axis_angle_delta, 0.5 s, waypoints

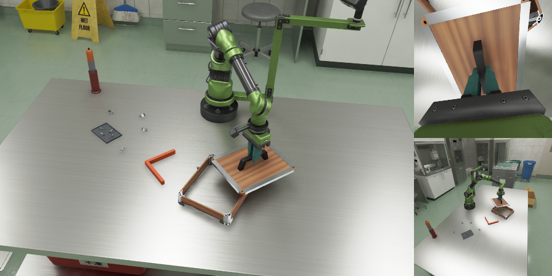R 415 157 124, 0 1 -100, -79 -62 0, 15. Camera 1494 81 1092, -76 -7 -64, -11 99 3

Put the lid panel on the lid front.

position: 5.5 -8.6 -1.1; rotation: -0.07 -0.12 0.99 2.6; gripper: 0.0
